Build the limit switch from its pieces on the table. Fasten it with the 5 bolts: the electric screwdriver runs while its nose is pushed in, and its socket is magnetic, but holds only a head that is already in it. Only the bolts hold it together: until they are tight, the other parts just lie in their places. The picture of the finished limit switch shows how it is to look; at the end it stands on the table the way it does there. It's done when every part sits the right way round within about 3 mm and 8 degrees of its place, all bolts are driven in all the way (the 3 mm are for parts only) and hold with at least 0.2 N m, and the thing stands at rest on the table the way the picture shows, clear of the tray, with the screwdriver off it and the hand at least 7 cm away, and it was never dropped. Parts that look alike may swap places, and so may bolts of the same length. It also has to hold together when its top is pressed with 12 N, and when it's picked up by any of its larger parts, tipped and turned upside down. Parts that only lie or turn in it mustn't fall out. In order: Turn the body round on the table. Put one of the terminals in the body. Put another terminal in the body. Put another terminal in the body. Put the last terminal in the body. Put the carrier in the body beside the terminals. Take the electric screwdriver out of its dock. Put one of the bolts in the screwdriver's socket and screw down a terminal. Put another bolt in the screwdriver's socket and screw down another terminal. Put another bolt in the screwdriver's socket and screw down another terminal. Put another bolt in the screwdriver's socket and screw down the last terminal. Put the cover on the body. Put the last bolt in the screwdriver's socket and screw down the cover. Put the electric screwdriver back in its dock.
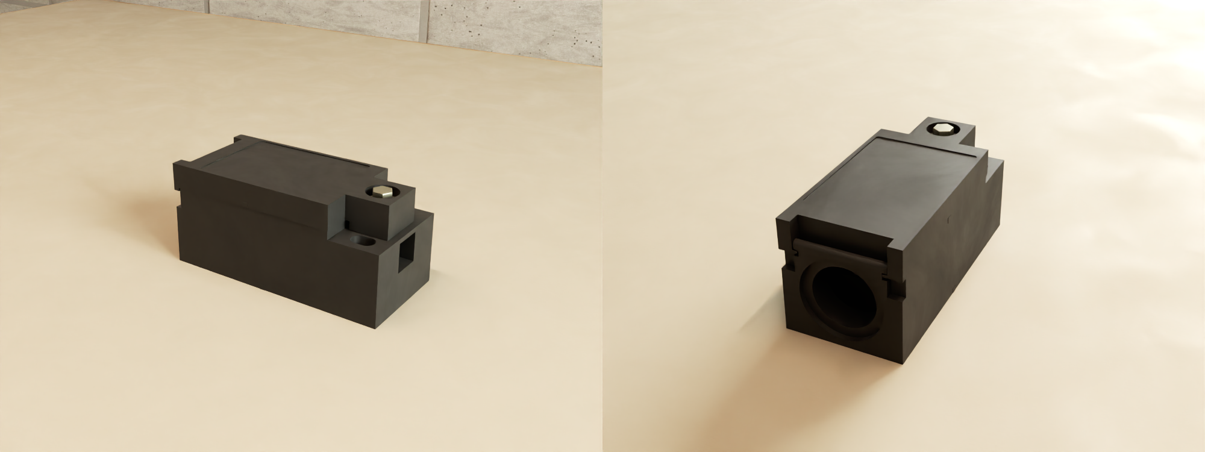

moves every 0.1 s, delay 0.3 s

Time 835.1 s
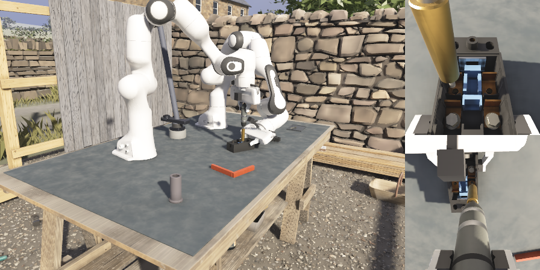C515 R551572623501600499549499413030e450461603 L556615631422544455450500587061e559487699

hold
hold
hold
hold
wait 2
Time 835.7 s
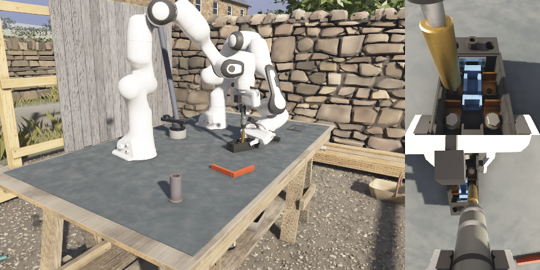C515 R551574623501600500549499413030e452462602 L556615631422544455450500587061e559487699

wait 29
R500500500
R499502501499500500500
R498503502499500499500
hold
hold
R500499499501500500500
R500500497
R500500497501500500500
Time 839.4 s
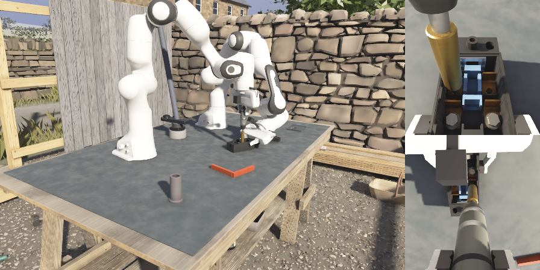C515 R550576624502600499549498413030e452462602 L555615631422544455450500587061e559487699

hold
hold
hold
hold
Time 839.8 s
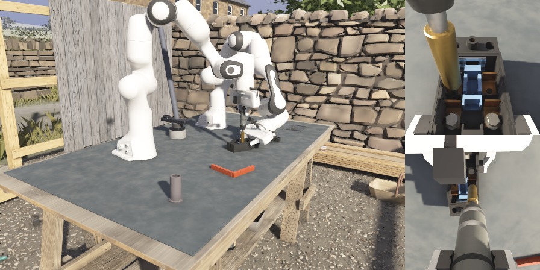C515 R550576623502600500549499413030e452462602 L555615631422544455450500587061e559487699

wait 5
R500500500
R500503500
R500505500
R500504500
R500503500
R500503500
R500504500
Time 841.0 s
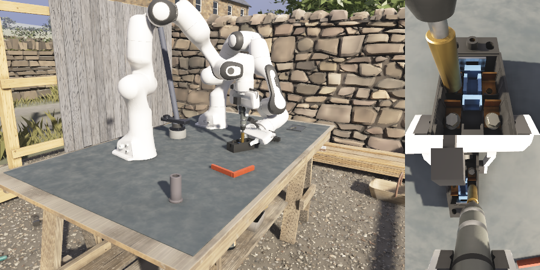C515 R550577623502600500548499413030e453462602 L556615631422544455450500587061e559487699

R500503500
R500505500
R499505499
R499505499
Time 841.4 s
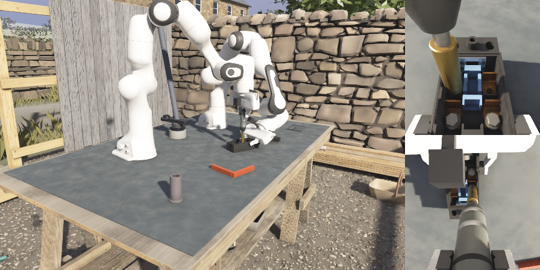C515 R550578623501600500549499413030e454462602 L556615631422544455450500587061e559487699

R499505500
R500505500
R500505500
R499506499
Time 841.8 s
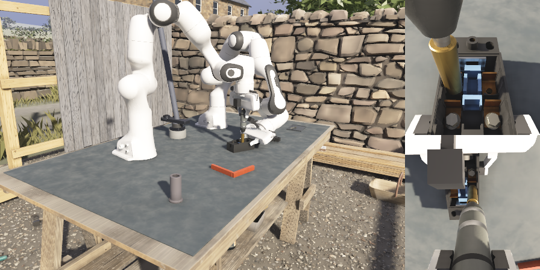C515 R550579623502600500549499413030e454463601 L556615631422544455450500587061e559487699

hold
hold
R499506500
hold
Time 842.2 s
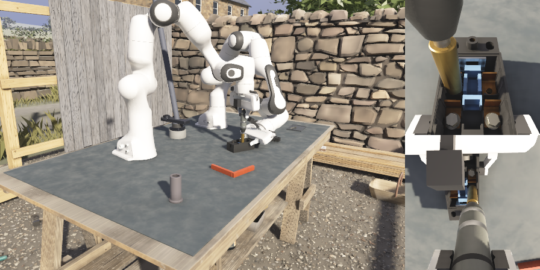C515 R550579623501600500549499413030e454463601 L556615631422544455450500587061e559487699

hold
R499506500
hold
R499506500
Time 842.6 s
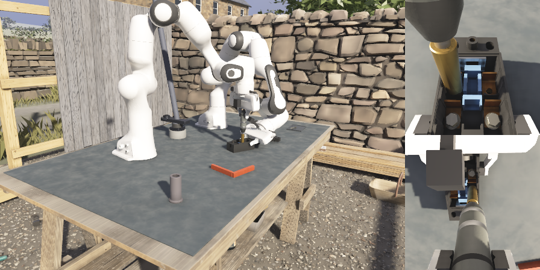C515 R550579623501600500549499413030e455463601 L556615631422544455450500587061e559487699

hold
R499506499
hold
R499506499
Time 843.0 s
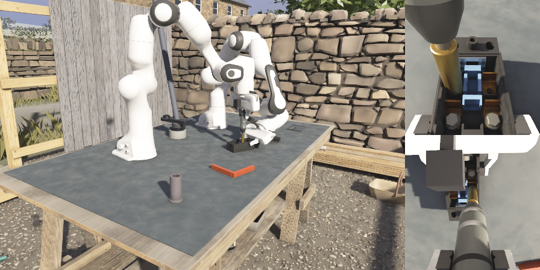C515 R550580623501600500549499413030e455463601 L556615631422544455450500587061e559487699

R499507500
L500500501
R499506500
hold
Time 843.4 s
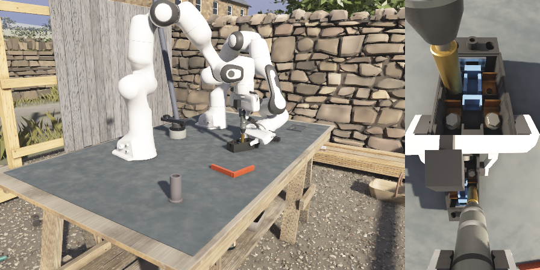C515 R550580623501600500549500413030e455463601 L556615631422544455450500587061e559487699

hold
R499506500
hold
R499506500
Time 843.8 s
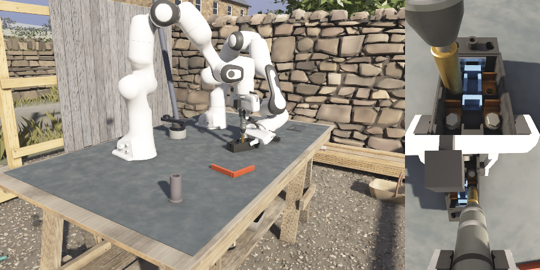C515 R550580623501600500549499413030e455463601 L556615631422544455450500587061e559487699

R499506499
hold
hold
hold
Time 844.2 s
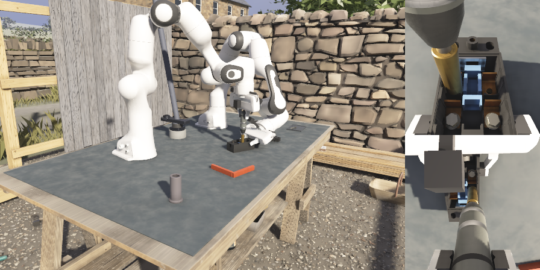C515 R550580623501600500549499413030e455463601 L556615631422544455450500587061e559487699

hold
hold
hold
hold
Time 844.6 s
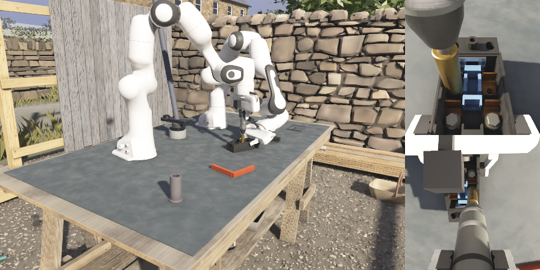C515 R551581623501600500549499413030e455463601 L556615631422544455450500587061e559487699

hold
hold
hold
hold
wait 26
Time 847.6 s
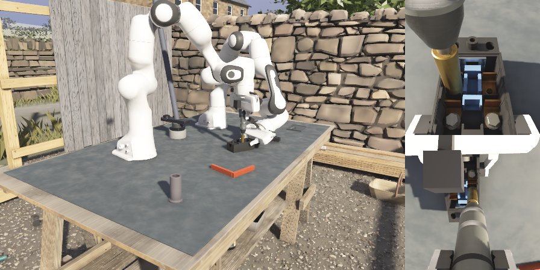C515 R551581623502600500549500413030e455463601 L556615631422544455450500586061e559487699

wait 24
R499503500
R500499500500499500500 L499500500
R500493500
R500489500
R500482500
R500475499
R500471499
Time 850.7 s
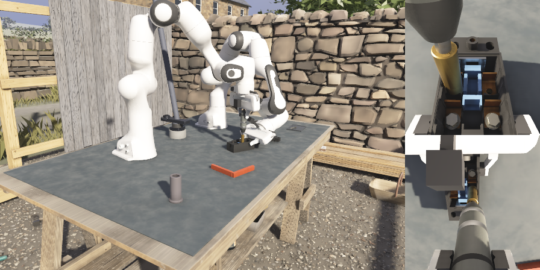C515 R550579623501600501549500413030e455463601 L555615631422544455450500586061e559487699

R500468499
R500467500 L500500500500500500516
R501468500
R501473501
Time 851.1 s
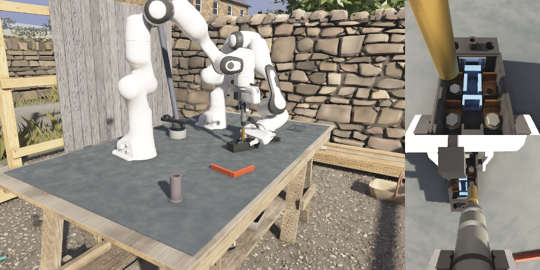C515 R550569623502600500549500413030e449461603 L555615631422544455450500586061e559487699

R500480500
R499487500 L502498501
L505496503
L511491506
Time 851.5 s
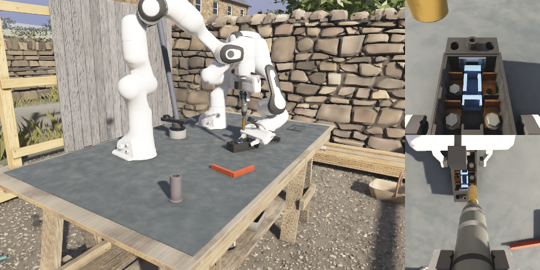C515 R550557623502600500549500413030e442460605 L555615631422544455450500586077e559487699

L517486508
L523482511499501498500
L526483515496503496500
L530487520492507491500
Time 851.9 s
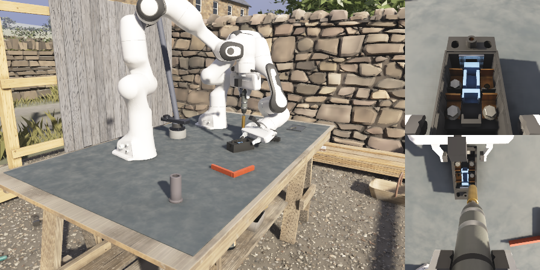C515 R550555623501600500549500413030e440459605 L559611633422544455450500586077e560485701

L535495524488512485500
L538500527484516481500e503496508
L538503530481518478500
L536502531480520477460
